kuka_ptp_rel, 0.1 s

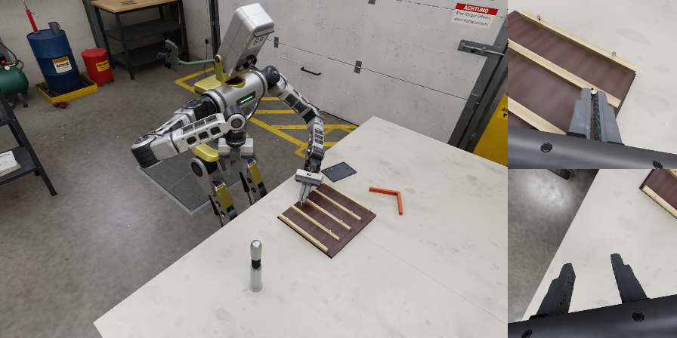R joints 102 72 -76 123 -72 108 -76, 328 -291 308, 0 0 -100, 76 65 0, 44. L joints 43 30 -67 96 -110 38 -29, 454 -35 58, 24 -76 -60, -96 -26 -6, 6. Torso joints 400. Base. Camera 929 -897 1011, -51 59 -63, 76 65 0

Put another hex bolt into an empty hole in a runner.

L: PTP_REL {A1 0.18, A2 -1.25, A3 -0.23, A4 -1.28, A5 -0.20, A6 -0.04, A7 0.00}
L: GRIP(0.0)
